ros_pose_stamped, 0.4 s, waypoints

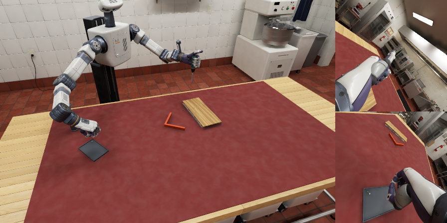R 447 -662 78, 0 -1 -100, 69 72 -1, 0, tips 17 39 106, 20 50 107, 7 45 63, -10 43 56, -22 42 51. L 746 -18 330, 54 -84 5, -84 -54 -6, 0, tips 66 -95 79, 22 -45 77, 5 -42 76, -11 -39 75, -29 -45 76. Base. Camera 1191 -1156 833, -40 70 -59, 87 49 0
right_pose: {position: {x: 0.4475, y: -0.6619, z: 0.0785}, orientation: {x: 0.371, y: 0.928, z: -0.003, w: 0.001}}
right_gripper: {position: 0.0000}
right_thumb: {thumb_x: 0.0175, thumb_y: 0.0392, thumb_z: 0.1057}
right_index: {index_x: 0.0201, index_y: 0.0496, index_z: 0.1068}
right_middle: {middle_x: 0.0066, middle_y: 0.0447, middle_z: 0.0626}
right_ring: {ring_x: -0.0100, ring_y: 0.0431, ring_z: 0.0559}
right_little: {little_x: -0.0217, little_y: 0.0416, little_z: 0.0508}
left_pose: {position: {x: 0.7458, y: -0.0183, z: 0.3303}, orientation: {x: 0.595, y: -0.350, z: 0.645, w: 0.328}}
left_gripper: {position: 0.0000}
left_thumb: {thumb_x: 0.0660, thumb_y: -0.0946, thumb_z: 0.0794}
left_index: {index_x: 0.0220, index_y: -0.0446, index_z: 0.0770}
left_middle: {middle_x: 0.0046, middle_y: -0.0416, middle_z: 0.0758}
left_ring: {ring_x: -0.0112, ring_y: -0.0393, ring_z: 0.0747}
left_little: {little_x: -0.0287, little_y: -0.0448, little_z: 0.0758}
base: {forward: 0.0000, left: 0.0000, turn_left: 0.000}

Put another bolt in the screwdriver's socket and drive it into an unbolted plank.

right_pose: {position: {x: 0.4460, y: -0.6629, z: 0.0785}, orientation: {x: 0.371, y: 0.928, z: -0.002, w: 0.002}}
right_thumb: {thumb_x: 0.0180, thumb_y: 0.0432, thumb_z: 0.1037}
right_index: {index_x: 0.0205, index_y: 0.0458, index_z: 0.1048}
right_middle: {middle_x: 0.0066, middle_y: 0.0445, middle_z: 0.0632}
right_ring: {ring_x: -0.0104, ring_y: 0.0426, ring_z: 0.0558}
right_little: {little_x: -0.0213, little_y: 0.0416, little_z: 0.0508}
left_pose: {position: {x: 0.7438, y: -0.0197, z: 0.3321}, orientation: {x: 0.596, y: -0.352, z: 0.644, w: 0.327}}
left_thumb: {thumb_x: 0.0640, thumb_y: -0.0957, thumb_z: 0.0798}
left_index: {index_x: 0.0222, index_y: -0.0448, index_z: 0.0732}
left_middle: {middle_x: 0.0046, middle_y: -0.0426, middle_z: 0.0711}
left_ring: {ring_x: -0.0112, ring_y: -0.0398, ring_z: 0.0711}
left_little: {little_x: -0.0287, little_y: -0.0446, little_z: 0.0746}
base: {forward: 0.0000, left: 0.0001, turn_left: 0.000}
